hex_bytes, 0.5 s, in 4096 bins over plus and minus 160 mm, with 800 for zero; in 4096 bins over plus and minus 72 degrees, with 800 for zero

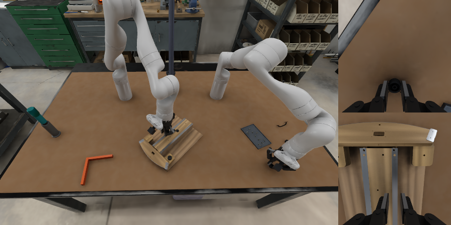R -23 671 443, -3 100 4, -71 -5 70, 19. L 523 741 297, 1 100 0, -66 0 75, 21. Camera 772, 0 76 65, 100 0 0

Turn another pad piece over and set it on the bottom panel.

8446FA5818686DC7E1AE087C89256F7D38727C9CD1
